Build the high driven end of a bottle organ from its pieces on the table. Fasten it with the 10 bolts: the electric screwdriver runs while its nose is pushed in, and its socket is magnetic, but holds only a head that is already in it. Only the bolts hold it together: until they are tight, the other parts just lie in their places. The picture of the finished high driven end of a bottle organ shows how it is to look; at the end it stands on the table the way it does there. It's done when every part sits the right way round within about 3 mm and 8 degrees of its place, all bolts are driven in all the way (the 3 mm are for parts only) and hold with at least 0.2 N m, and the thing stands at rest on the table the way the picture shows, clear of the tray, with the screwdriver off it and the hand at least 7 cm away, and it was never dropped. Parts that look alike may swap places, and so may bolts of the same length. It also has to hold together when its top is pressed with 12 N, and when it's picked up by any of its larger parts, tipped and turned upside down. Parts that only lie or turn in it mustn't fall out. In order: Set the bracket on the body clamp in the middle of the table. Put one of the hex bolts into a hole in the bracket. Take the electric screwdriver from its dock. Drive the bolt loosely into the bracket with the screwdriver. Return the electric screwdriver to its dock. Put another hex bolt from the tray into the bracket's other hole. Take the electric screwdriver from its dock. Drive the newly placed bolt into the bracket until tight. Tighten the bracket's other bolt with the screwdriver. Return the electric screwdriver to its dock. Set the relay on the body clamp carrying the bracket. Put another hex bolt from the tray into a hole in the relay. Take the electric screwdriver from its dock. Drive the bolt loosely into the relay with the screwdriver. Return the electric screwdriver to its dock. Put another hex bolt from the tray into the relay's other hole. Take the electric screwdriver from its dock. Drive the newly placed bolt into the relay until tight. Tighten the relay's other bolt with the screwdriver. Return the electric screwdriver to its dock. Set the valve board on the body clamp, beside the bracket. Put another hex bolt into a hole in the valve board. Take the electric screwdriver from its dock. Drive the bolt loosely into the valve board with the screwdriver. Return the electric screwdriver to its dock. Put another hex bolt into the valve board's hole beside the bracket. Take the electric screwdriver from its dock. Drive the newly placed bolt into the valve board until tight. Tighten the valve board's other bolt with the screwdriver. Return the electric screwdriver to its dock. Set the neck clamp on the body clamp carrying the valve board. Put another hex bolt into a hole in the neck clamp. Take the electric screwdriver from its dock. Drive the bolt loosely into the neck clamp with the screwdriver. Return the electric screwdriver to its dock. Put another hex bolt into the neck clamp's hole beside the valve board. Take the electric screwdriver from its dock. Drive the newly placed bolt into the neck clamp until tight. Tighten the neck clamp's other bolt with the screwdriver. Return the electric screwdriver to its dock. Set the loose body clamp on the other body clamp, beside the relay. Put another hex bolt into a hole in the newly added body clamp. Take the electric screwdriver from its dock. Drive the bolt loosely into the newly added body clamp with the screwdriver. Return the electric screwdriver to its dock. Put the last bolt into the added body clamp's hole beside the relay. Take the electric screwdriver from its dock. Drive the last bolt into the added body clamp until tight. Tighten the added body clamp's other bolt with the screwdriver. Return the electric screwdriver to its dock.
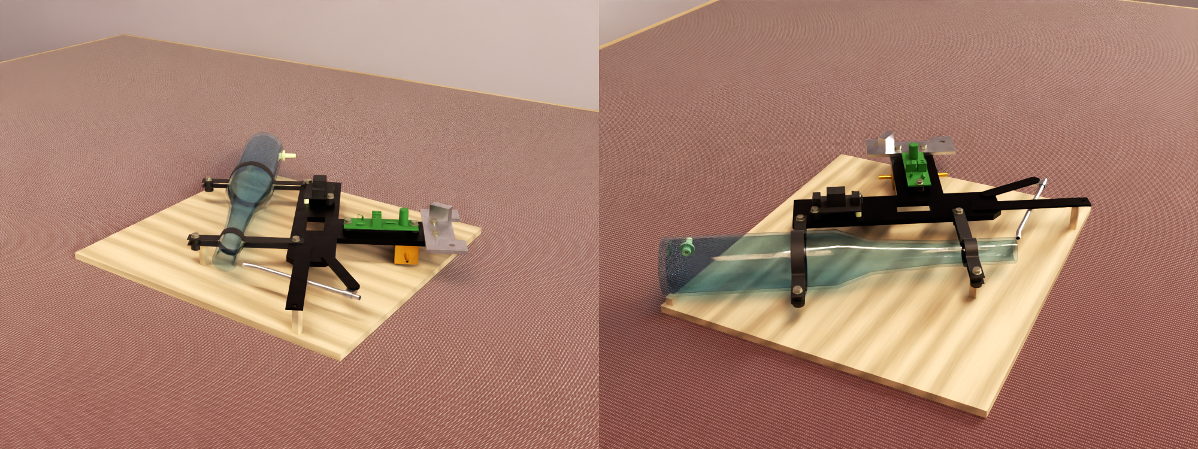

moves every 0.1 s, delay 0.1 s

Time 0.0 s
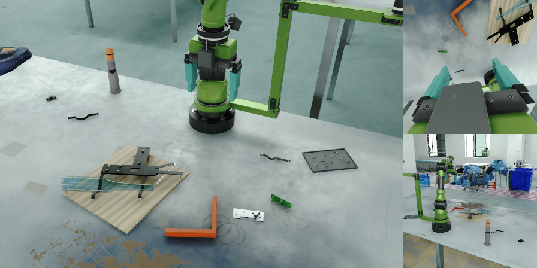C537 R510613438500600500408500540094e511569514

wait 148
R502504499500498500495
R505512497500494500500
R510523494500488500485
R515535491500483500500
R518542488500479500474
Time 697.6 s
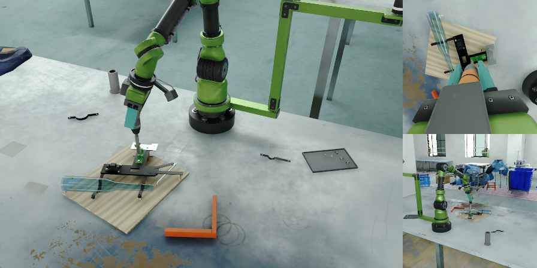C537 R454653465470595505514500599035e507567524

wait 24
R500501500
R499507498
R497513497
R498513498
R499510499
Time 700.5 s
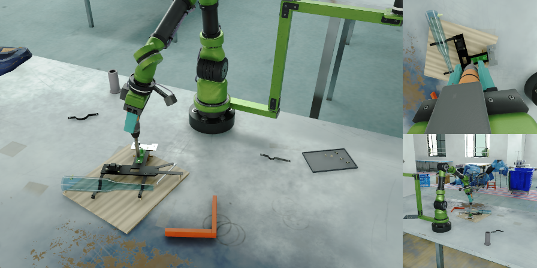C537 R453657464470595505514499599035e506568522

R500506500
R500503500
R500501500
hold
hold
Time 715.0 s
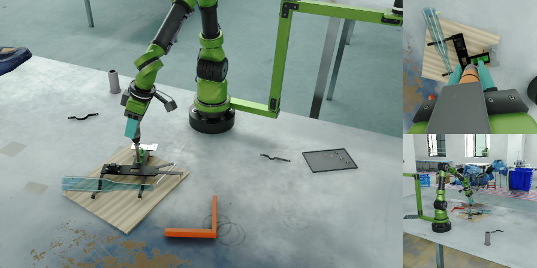C537 R453660464470595505514499599035e505568520

R499484502
R496481511500501500500
R492482522500502500500
R488485534500503500500
R485487542500504500500
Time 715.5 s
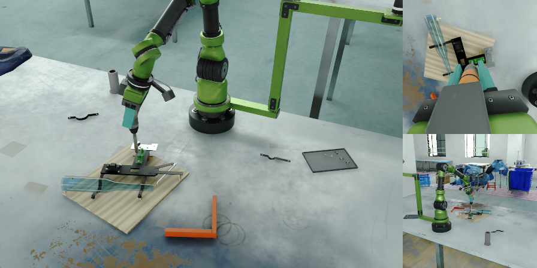C537 R451653468470595505515500599035e507567526

R484489544500504500500
R484491545500504500500
R484492547500504500500
R485492549500504500500
R485493550501504500500
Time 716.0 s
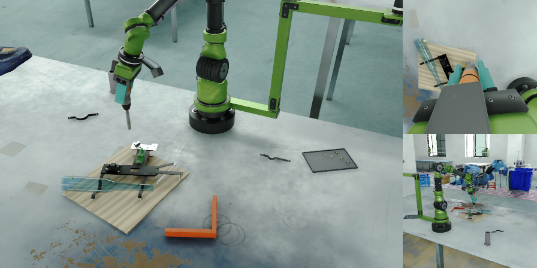C537 R443648489470595506521500598035e513567539

R484493549501504500500
R484493548501503500500e505502513
R484493548500504500500
R485494547500504500500
R485495548500504500500
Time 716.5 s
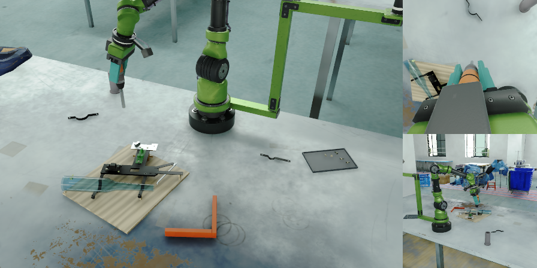C537 R433644518471595508528500596035e517568547

R485495547500504500500
R484496546501504500500
R484497545501504500500
R484498545500504500500
R484496546500504501500
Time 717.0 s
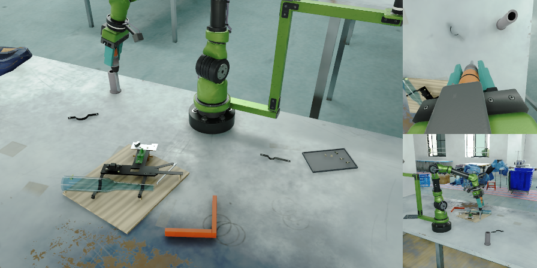C537 R426642540472595510535500594035e516568545

R484495547500504501500
R486497549501504500500
R486500549501504500500
R486501547501503500500
R486501543500503501500
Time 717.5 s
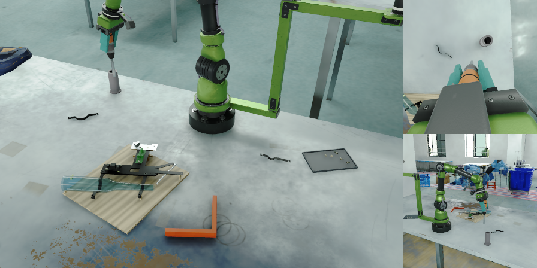C537 R416641568473596512542500591035e502567533

R488501537500503501500
R490502530501502500500
R493502522
R496501514500501500500
R498500506
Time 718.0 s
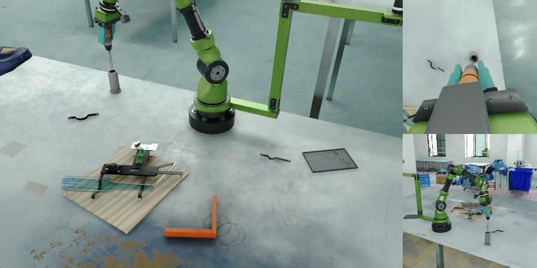C537 R410643586473595514546500589035e483572529

R499499501
hold
hold
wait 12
R500501500
R500507501
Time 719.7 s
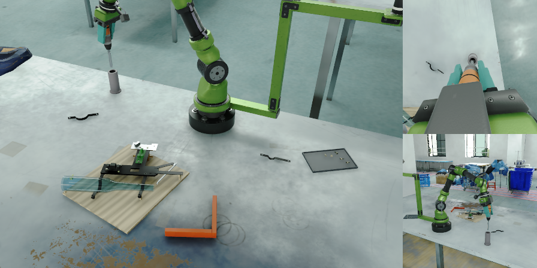C537 R409643588473595514547500588035e482573529

R500515502
R500522501
R500526501
R500529500
R500530500
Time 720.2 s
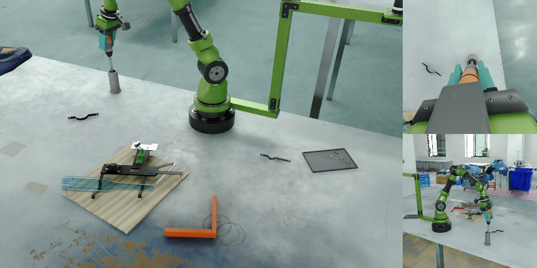C537 R409652589473595514547500588035e478574529

R500527500
R500522500
R500516499
R500513499
R500511499
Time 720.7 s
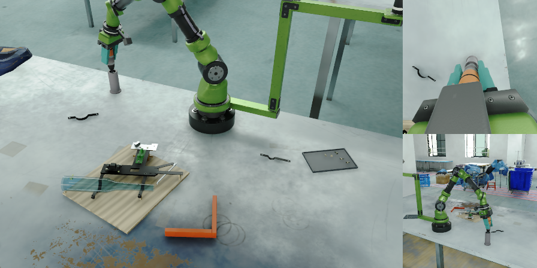C537 R409665589473595514547500588035e473577530

R500510500500500500521
R500506500
hold
hold
hold
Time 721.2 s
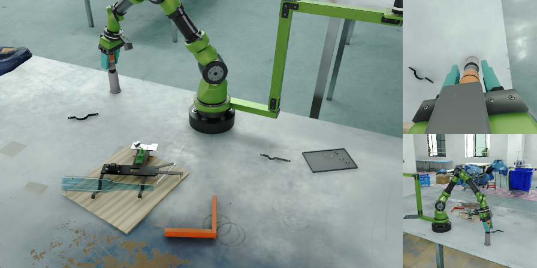C537 R409669588473595514547500588056e471578530

hold
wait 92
R500498500
R503490498
R507479496500500500505
R510470495
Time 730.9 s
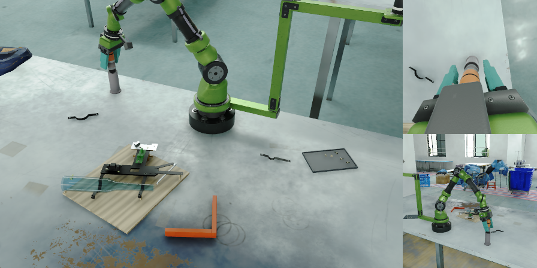C537 R410668588473595514547500588056e473577530

R510464495
R509462496
R508461497500500500487
R504458498
R499456496500499499484
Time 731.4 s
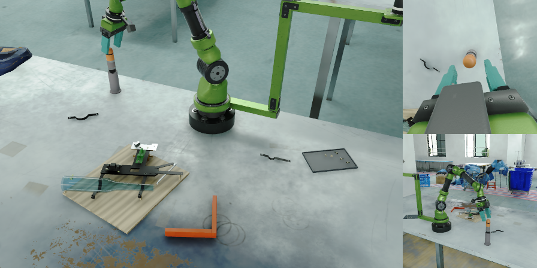C537 R414651586473595514546500589061e486571529

R492471482500496498500
R486489466500493498500e502500491
R481500455501490497500
R481502452501489497497
R483503451501489497507
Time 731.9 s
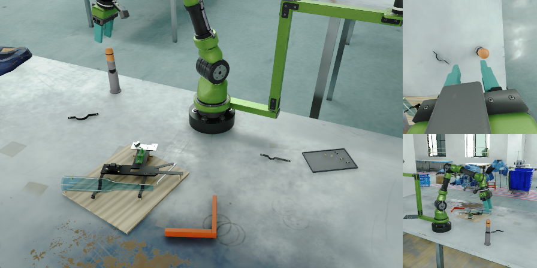C537 R411636576474596512540499592045e491570527

R486503450500490497500
R488503449500489497500
R490502448500489498496
R494503447500489497500
R497503448500489497495
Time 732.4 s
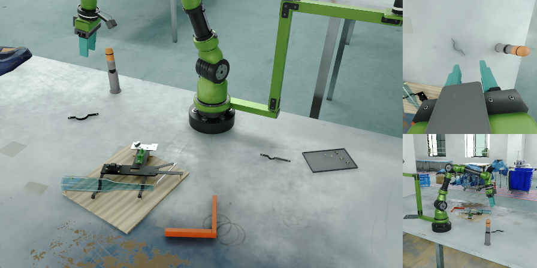C537 R403638549477597509521496598042e491571521

R498504448500489498500
R500504447500490498500
R504504447500490498500
R508504447500489498496
R511503446500489497500
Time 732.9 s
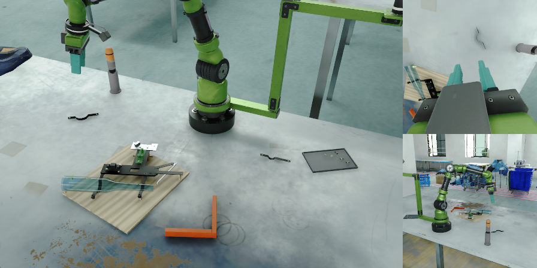C537 R403639520480598506501494600037e492572515

R514502447500489497500
R517502448500489498500
R520502449499489498497
R522503450499489498500
R524503452499490498500
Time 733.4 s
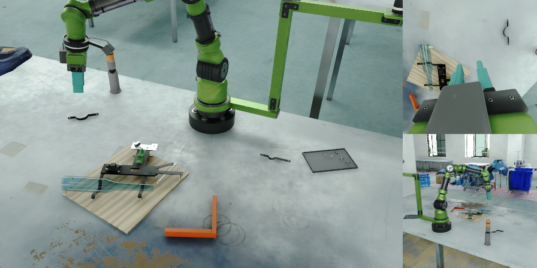C537 R412641489484599502478495597030e495572511

R526505453500490498500
R527507455500489498497e509502489
R530507456499489498507
R532506457499489499500
R534506459499489499500
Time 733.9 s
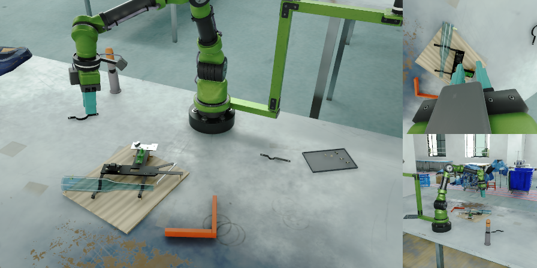C537 R425644467487599499461496592027e499573506

R535506462499489498496
R538506465499490498500
R540505467499490499495
R543506469499489499505
R544508470499489498490
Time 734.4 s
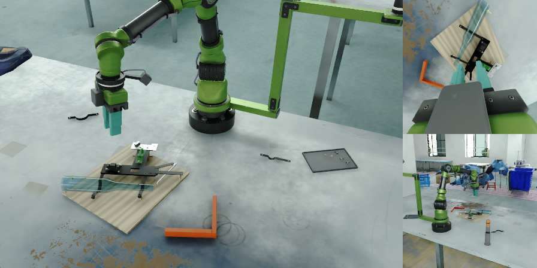C537 R447647445490599495442498582027e505573504

R546508471499489498500
R547508473498490499500
R548507475498490499500
R548507478499489499500
R548508482499489499500
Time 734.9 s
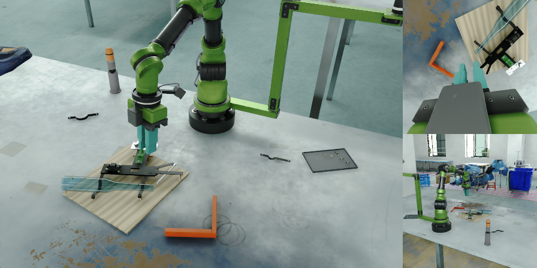C537 R472651431494599491427501569017e510573503

R547508486498489499503
R547508488498490499500
R549509489499490499497e514501499
R551508490499489500500
R552506492498489500492
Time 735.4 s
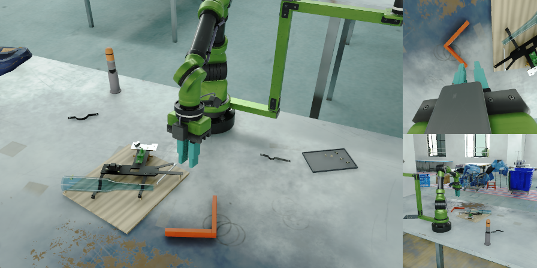C537 R498656423497599488415504553020e516573502

R553506496498490499500
R553507500498490499500
R552508504498490500500
R552509506498489500500
R550510508498489500500
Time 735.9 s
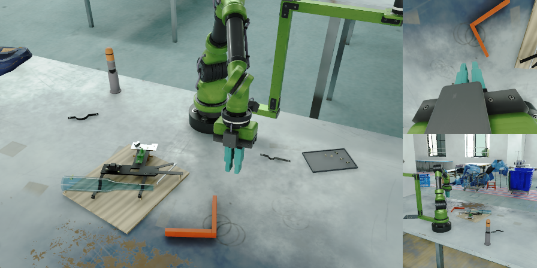C537 R526659423499599485407505535012e523573504

R548511509498490500500
R549510512498490500503e505500502
R550511516498490500500
R550510519498490500500e504500501
R551511521498489500500
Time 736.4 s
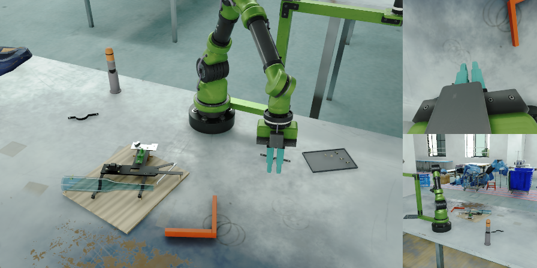C537 R550664428502598482402505518012e527574505

R547510523498490500496e504501500
R544510526498490500500e503501499
R542511527498490500500e503502497
R543514529498490500506
R541513531497490500500e508504495
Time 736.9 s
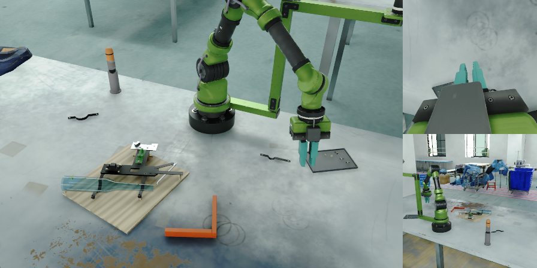C537 R578671443506597478400505497015e530575505

R540512533497490501500e507505492
R539513532498490501500e509508490
R539515533498490500500e513510489
R535515535498490500500e513510489
R531516538497490501500e514511489
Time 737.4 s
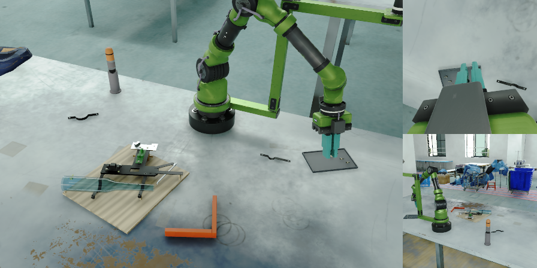C537 R597677458508597475402503480011e536578501

R528517538497491501500e516513489
R526518536498491501500e517515488
R521517530498493501500e516515489
R516515522499495500500e514514491
R509513512e509511492
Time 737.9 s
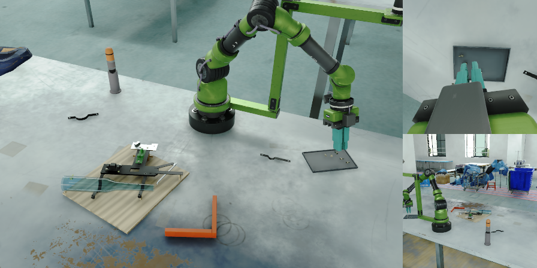C537 R613687479511595472407500463011e545586495

R504511504500499500500
R501507501
hold
hold
hold
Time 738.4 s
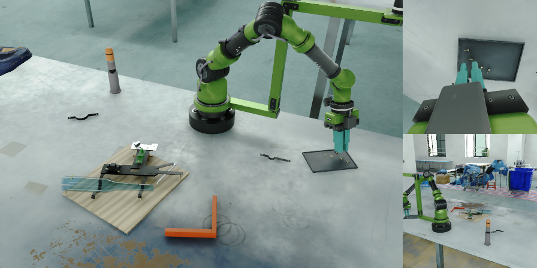C537 R615692483512595472408500460011e548589493

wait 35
R500502500497499499500
R500506500493499497500
R499509501491499496500
R499508502492500496500
R500504501495500498500
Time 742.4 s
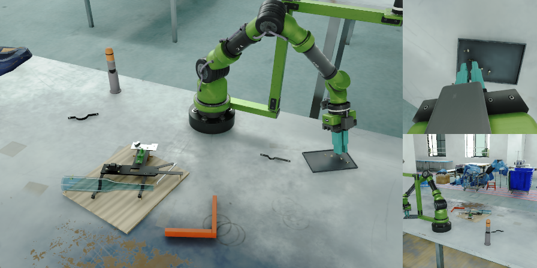C537 R615694483516592464409500459011e550588496

R500502500498500499500
hold
hold
hold
Re499502496
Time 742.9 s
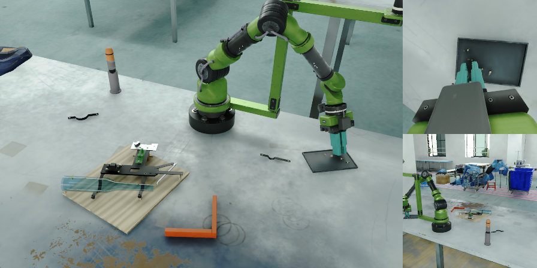C537 R615695483518590460409500459011e551589496

hold
hold
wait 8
R500501500
R500503500
R500504500
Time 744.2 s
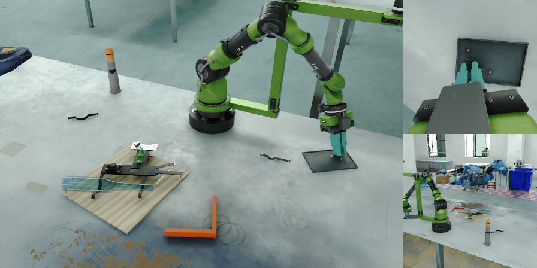C537 R615695483518590460409500459011e551589495

R500503500
hold
hold
R500501500500500500489
hold
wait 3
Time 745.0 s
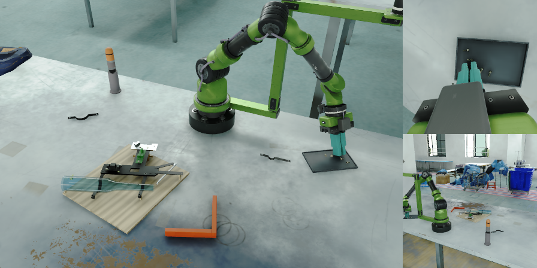C537 R615696483518590460409500460007e551590495

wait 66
R500500500
R499493500500499500500e493499495
R496485498500498501500
R485483492501492502500
R473486487503486504500
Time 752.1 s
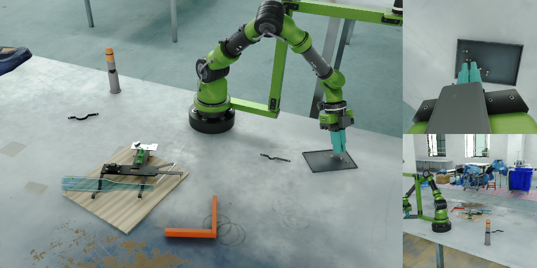C537 R614692482518590461410499457006e548588494

R462489481504481505500
R457490479504477506500
R454492478504476506500
R453494478504475505500e448496492
R453496480504475504500
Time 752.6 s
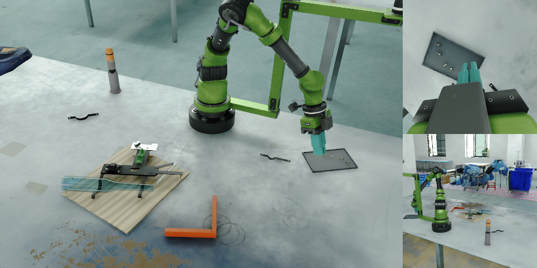C537 R592687472522594475433496426006e526580492

R454496481504475503500
R454497481503475502500
R454499479503474502500e441521488
R454499479503474501500
R454497478502474500500
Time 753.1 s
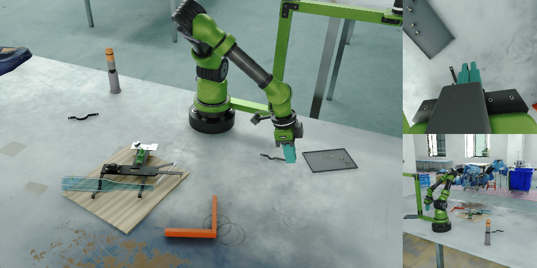C537 R571685462526596491469500405006e495585486

R453498478502474499500
R454500478502474498500
R455500479502474497500
R455499480501474496500
R454499481501474495500
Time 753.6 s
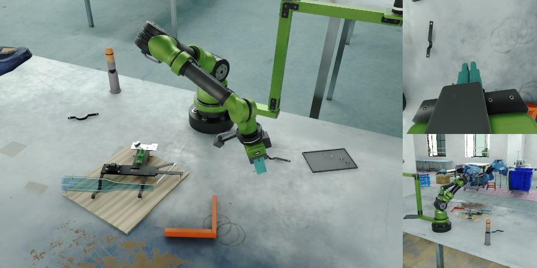C537 R544684449530595511521504402006e470599486

R454500481501475495500e480523501
R456502480501476494500
R459504479501477494500
R468507482501481495500
R477509488500486496500
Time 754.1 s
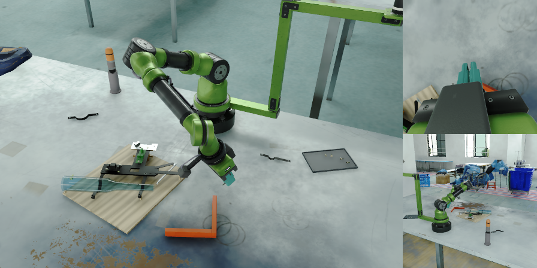C537 R521684438533591527560502420006e461611486

R487512493500492498500
R495512497
R499508499
hold
hold
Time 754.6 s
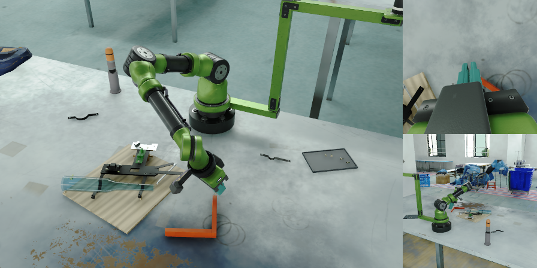C537 R516689435533590530568500426006e461615483

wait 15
R500502500
R500505500
R499506501500499500500
hold
R499502500
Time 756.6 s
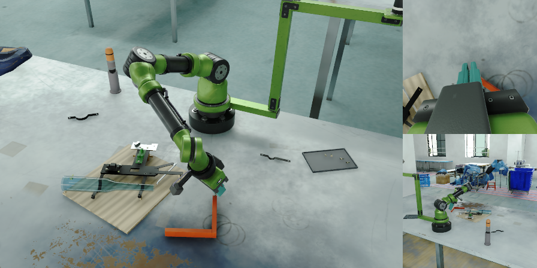C537 R516690435533590530568500426006e461616482

hold
hold
hold
R500501500500500500514
R500501500500500500506
hold
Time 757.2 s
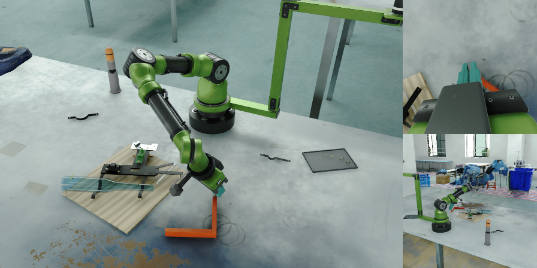C537 R516691435532590531568500427006e461616482

hold
hold
hold
hold
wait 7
Re518473499
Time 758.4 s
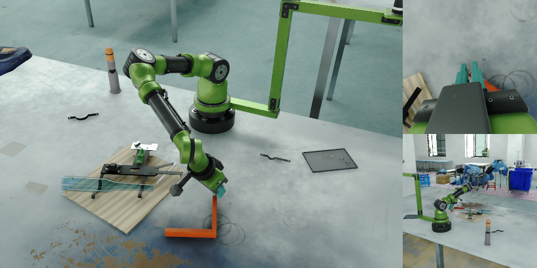C537 R516692435532590531568500427012e461616482

hold
hold
hold
hold
hold
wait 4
